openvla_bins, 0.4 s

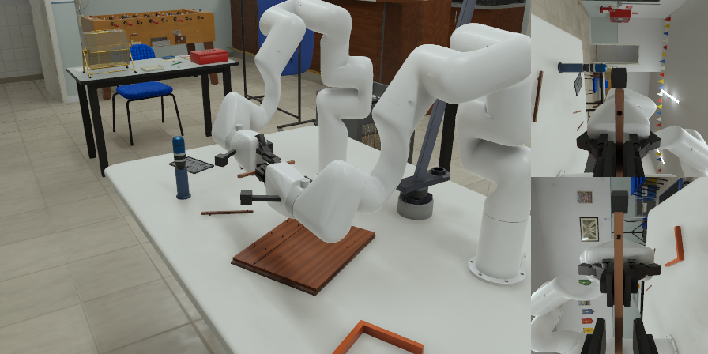R 11 -32 1234, 48 35 -80, 1 91 41, 24. L 1 -6 1177, -48 -36 80, -1 -91 -42, 6. Camera 688, -3 -92 -39

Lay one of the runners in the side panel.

128 129 126 129 128 127 69 128 128 128 128 128 128 0
